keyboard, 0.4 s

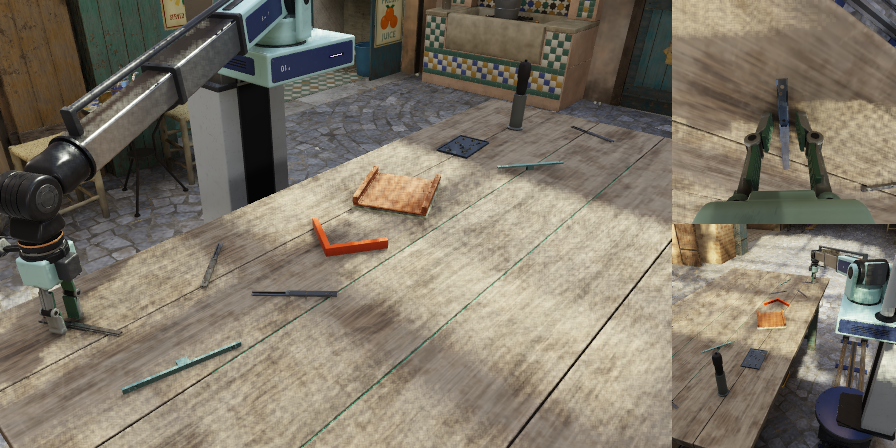R -456 593 726, 0 100 0, 25 0 97, 30. Base. Camera 610, 0 50 87, 100 0 0

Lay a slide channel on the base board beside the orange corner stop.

> f1 x30
